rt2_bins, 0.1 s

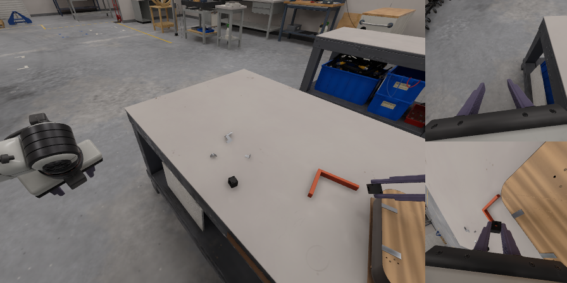R 474 -447 118, 50 42 -76, -83 -3 -56, 26. L 451 378 147, 34 46 -82, 80 -60 0, 64. Base. Camera 154 3 555, 76 2 -65, 3 -100 0

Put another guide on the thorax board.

0 120 113 128 143 143 116 254 128 128 128 128 128 128 127 128 128 128
